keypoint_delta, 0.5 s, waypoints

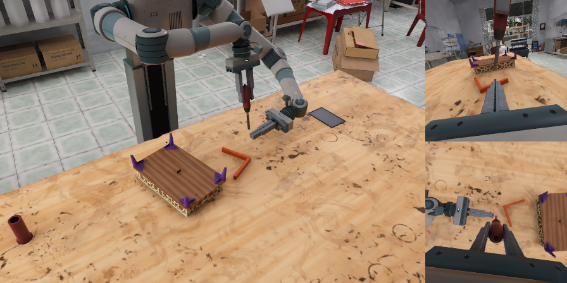R 131 687 1158, 13 97 -20, -83 0 -55, 35. L 170 860 1141, -82 18 -54, -56 -1 83, 2. Base. Camera 1684, 0 62 79, 100 0 0

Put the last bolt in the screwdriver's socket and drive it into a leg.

R505505503471501481530501520 L499500499502501496497501504 B500500500
